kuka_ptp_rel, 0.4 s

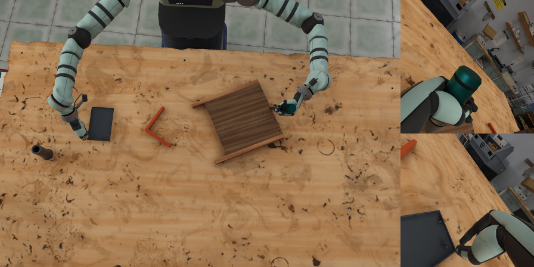R joints 80 63 -33 53 106 -79 -1, 736 -399 50, 0 0 -100, 91 41 0, 0, tips 13 31 103, 14 45 104, 5 37 58. L joints 39 77 -2 84 -59 58 -145, 632 352 184, 11 -99 3, -91 -9 41, 0, tips 13 -46 98, 19 -38 101, 4 -30 97. Torso joints 84. Base. Camera 1075 80 1466, -25 -1 -97, -5 100 1

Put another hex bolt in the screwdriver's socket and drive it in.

R: PTP_REL {A1 -0.05, A2 -0.05, A3 0.00, A4 -0.08, A5 -0.01, A6 0.06, A7 -0.09}
L: PTP_REL {A1 -10.48, A2 -0.68, A3 10.21, A4 12.96, A5 -5.22, A6 -8.33, A7 -2.34}
